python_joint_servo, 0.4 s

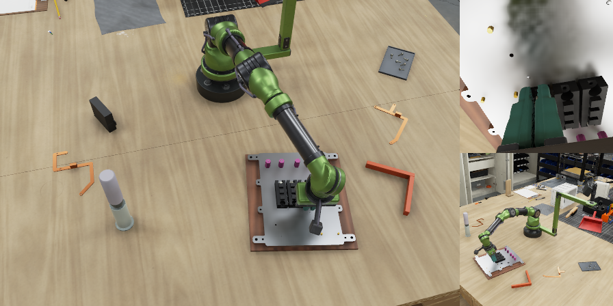R joints 0 67 25 41 -51 110 172, 531 102 53, -28 7 -96, -22 -98 0, 7. Camera 1047 -240 1033, -59 15 -79, 24 97 0
arm.servo_j([-0.001, 1.170, 0.430, 0.711, -0.882, 1.915, 3.009])
arm.gripper.move(0.007)

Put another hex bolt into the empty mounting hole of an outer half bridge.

arm.servo_j([0.006, 1.163, 0.433, 0.732, -0.875, 1.896, 3.019])
arm.gripper.move(0.000)
